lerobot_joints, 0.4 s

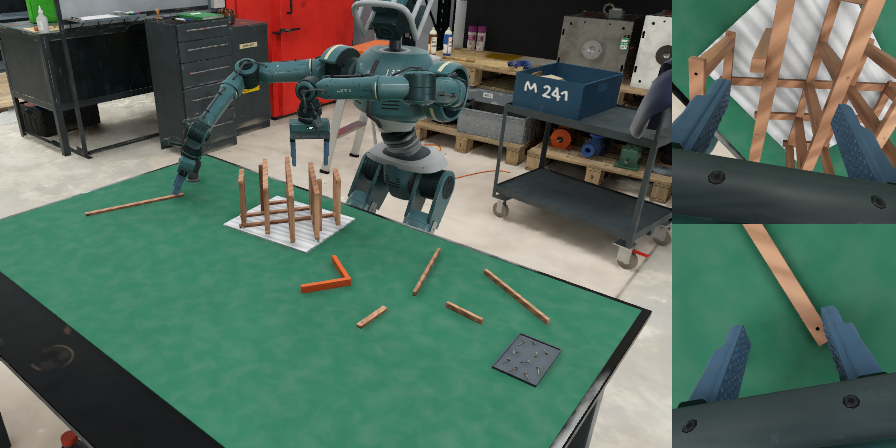R joints 90 52 -121 69 74 -49 70, 587 -476 45, 34 -28 -90, -63 -77 0, 57. L joints 105 17 -101 88 105 -84 -64, 464 24 227, 0 0 -100, 72 -69 0, 80. Torso joints 368. Base. Camera 1642 1116 821, -69 -58 -44, -65 76 1
{"right_j1.pos": 90.1, "right_j2.pos": 52.0, "right_j3.pos": -121.1, "right_j4.pos": 69.1, "right_j5.pos": 74.1, "right_j6.pos": -48.8, "right_j7.pos": 69.9, "right_grip.pos": 52, "left_j1.pos": 105.5, "left_j2.pos": 16.5, "left_j3.pos": -100.9, "left_j4.pos": 88.5, "left_j5.pos": 104.9, "left_j6.pos": -84.3, "left_j7.pos": -64.0, "left_grip.pos": 73, "t1.pos": 367.8, "forward.pos": 0.0, "left.pos": 0.0, "turn_left.pos": 0.0}

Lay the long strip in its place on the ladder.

{"right_j1.pos": 86.3, "right_j2.pos": 54.4, "right_j3.pos": -117.7, "right_j4.pos": 63.7, "right_j5.pos": 82.8, "right_j6.pos": -40.7, "right_j7.pos": 42.8, "right_grip.pos": 33, "left_j1.pos": 105.5, "left_j2.pos": 16.5, "left_j3.pos": -100.9, "left_j4.pos": 88.5, "left_j5.pos": 104.9, "left_j6.pos": -84.3, "left_j7.pos": -64.0, "left_grip.pos": 73, "t1.pos": 367.8, "forward.pos": 0.0, "left.pos": 0.0, "turn_left.pos": 0.0}
